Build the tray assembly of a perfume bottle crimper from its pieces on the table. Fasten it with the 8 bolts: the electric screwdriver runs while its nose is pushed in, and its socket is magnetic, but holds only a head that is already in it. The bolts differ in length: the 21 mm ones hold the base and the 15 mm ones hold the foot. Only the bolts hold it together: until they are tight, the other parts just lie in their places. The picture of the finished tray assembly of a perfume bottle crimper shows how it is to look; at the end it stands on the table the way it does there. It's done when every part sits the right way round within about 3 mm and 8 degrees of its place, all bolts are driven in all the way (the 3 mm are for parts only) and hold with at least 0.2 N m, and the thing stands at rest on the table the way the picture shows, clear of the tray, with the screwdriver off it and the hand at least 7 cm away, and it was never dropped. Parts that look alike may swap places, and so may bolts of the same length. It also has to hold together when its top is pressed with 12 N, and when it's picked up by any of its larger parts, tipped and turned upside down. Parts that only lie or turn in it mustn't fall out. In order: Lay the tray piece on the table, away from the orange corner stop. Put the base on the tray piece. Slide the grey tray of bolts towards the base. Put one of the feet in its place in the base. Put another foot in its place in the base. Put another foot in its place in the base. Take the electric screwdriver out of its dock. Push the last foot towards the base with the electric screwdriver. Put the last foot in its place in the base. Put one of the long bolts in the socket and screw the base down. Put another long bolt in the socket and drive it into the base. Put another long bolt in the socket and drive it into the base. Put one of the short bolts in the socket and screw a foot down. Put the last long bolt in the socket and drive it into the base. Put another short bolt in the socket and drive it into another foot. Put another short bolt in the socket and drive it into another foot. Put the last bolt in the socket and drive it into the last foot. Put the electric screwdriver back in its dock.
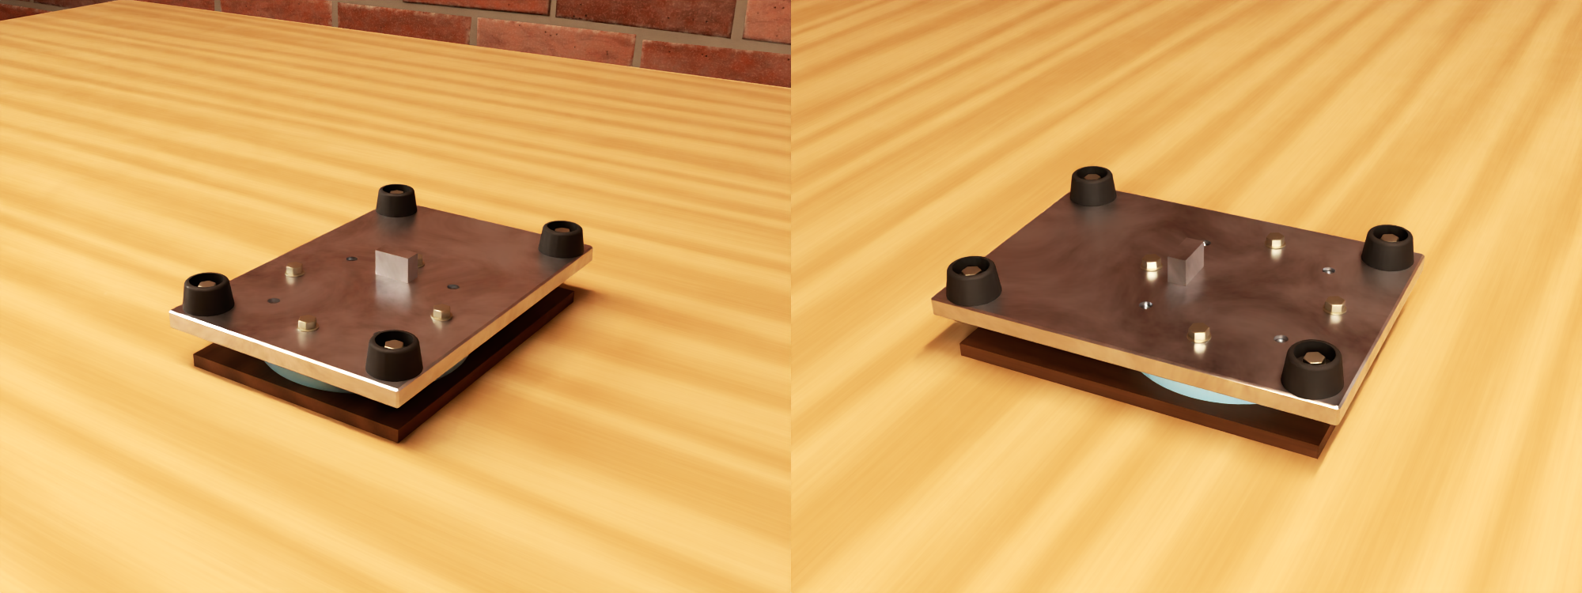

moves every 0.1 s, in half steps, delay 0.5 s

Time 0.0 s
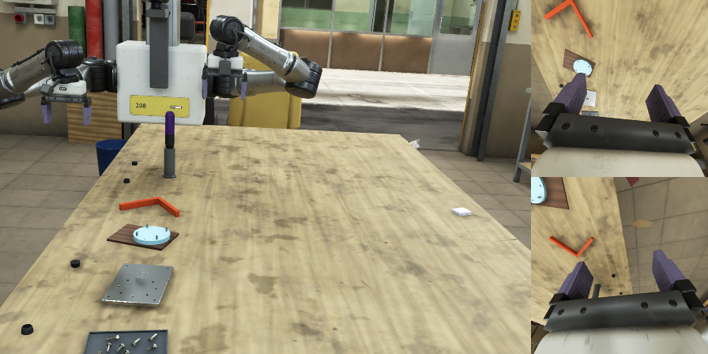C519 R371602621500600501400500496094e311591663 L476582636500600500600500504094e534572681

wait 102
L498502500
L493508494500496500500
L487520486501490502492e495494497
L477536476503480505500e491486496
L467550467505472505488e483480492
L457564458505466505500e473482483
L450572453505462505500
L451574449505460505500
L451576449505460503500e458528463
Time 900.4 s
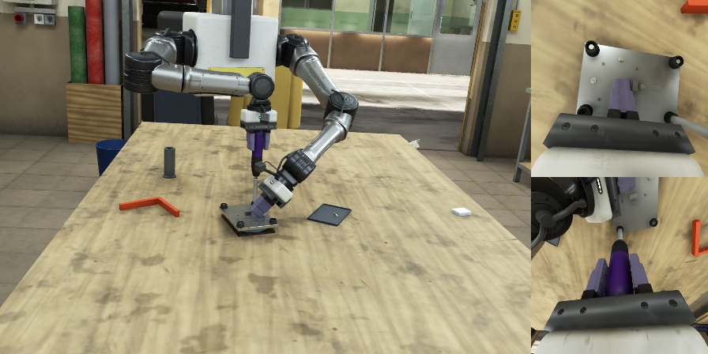C519 R502618643503600495406501465033e420568635 L502660617435572476465499594000e568598696

hold
hold
hold
hold
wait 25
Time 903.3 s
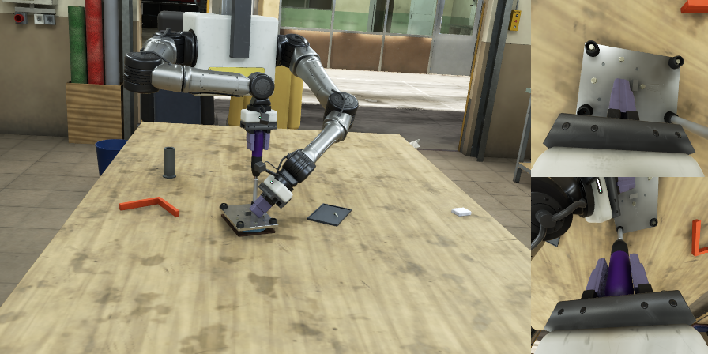C519 R502618643503600495406501465033e420568635 L502660617435572476465499594000e568598696

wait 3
R500504502
R498498500
R497494497
R499496498
R498494500
R500492500
R500486498
R500480498
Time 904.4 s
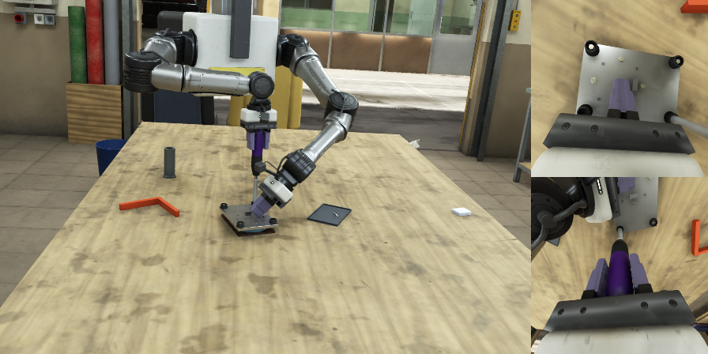C519 R501618643503600496406501465033e419567635 L502660617435572476465499594000e568598696

R500470500
R500454500
R500452500 L500498500
R500462498 L500490500
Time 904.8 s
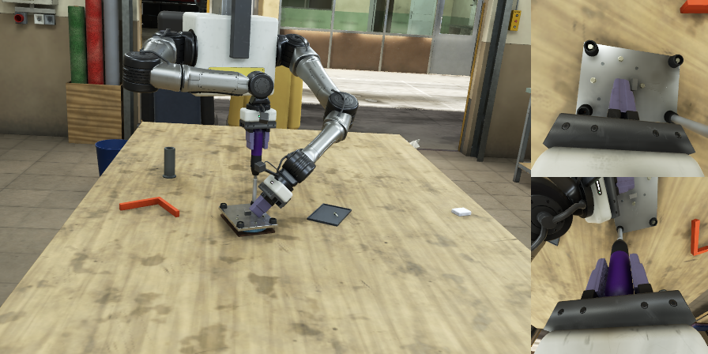C519 R501617642503600496406501465033e419567634 L502660617435572476465499594000e568598696

R500478500 L500480500
R502488500 L500470500
L500468500
R500498498 L500474500
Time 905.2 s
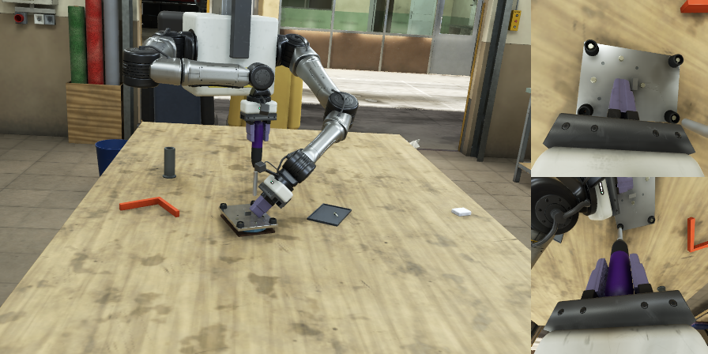C519 R501609642503600496406501465033e419563634 L502660617435572477465499594000e568598696

L505486503500504498514
L515498508502512492507
L533504514504522484511
L552506521506536475500
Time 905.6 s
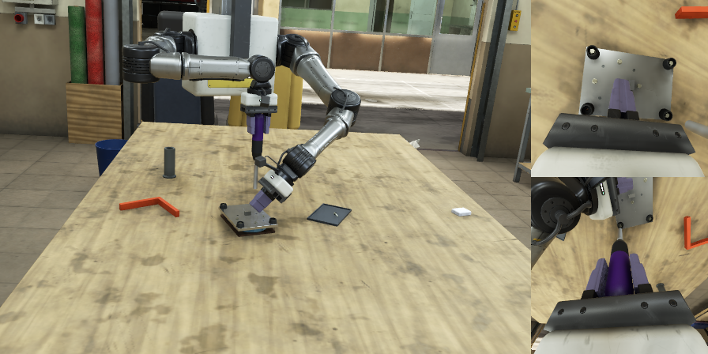C519 R501606643503600496406501465033e419561634 L502655617435572476465499594000e570594696

L567508527504546466504
L573510530503550464500
L577510531501552461500
L579508532498552460500
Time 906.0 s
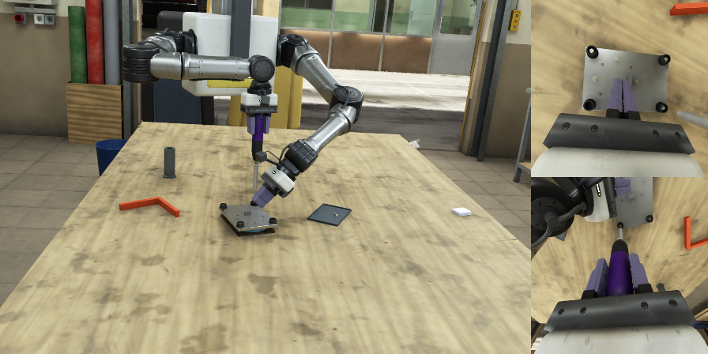C519 R501606642503600496406501465033e419561634 L505653619437576483473499596009e572592696

L577506529493552461500
L577506529491552463500
L576508527488550466500
L577508523483550467500
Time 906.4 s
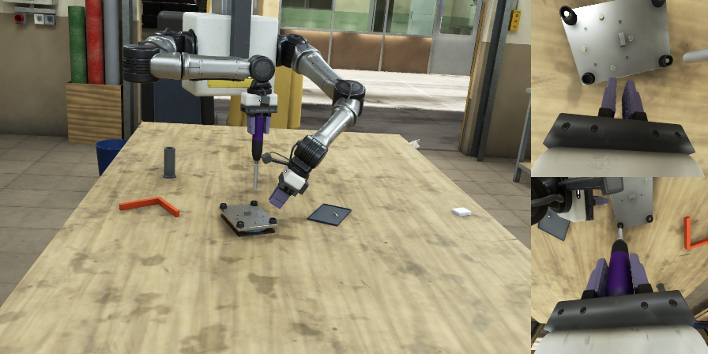C519 R501606642503600496406501465033e419561634 L520655626456590503508500600013e573586694

L575506521479550468500e539462518
L573504520477552469500
L573504520476552471500
L573504520473550475500
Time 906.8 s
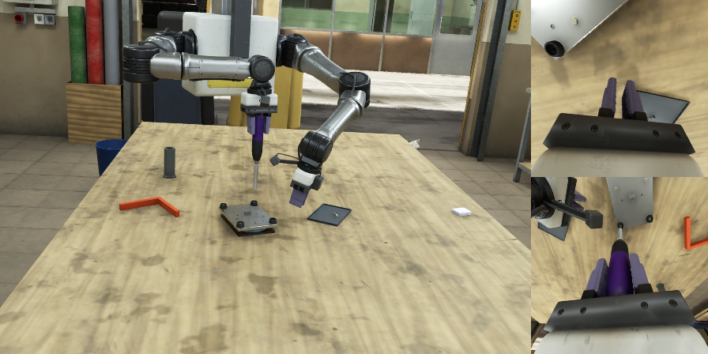C519 R501606642503600496406501465033e419561634 L537657632484598508544500590013e579579695

L571504520470548478500
L568502517469548482500
L552506513477538486500
R500498500 L529512507485522492500
